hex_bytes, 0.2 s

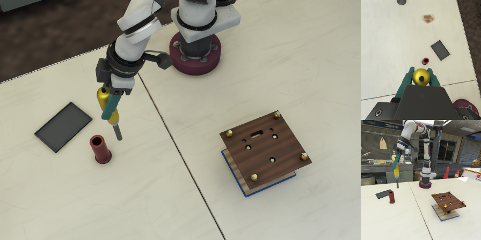R -160 685 423, -38 92 -8, -20 0 98, 34. Camera 1005, 0 87 49, 100 0 0

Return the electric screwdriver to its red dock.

94F8F59457BB8018A5FEF
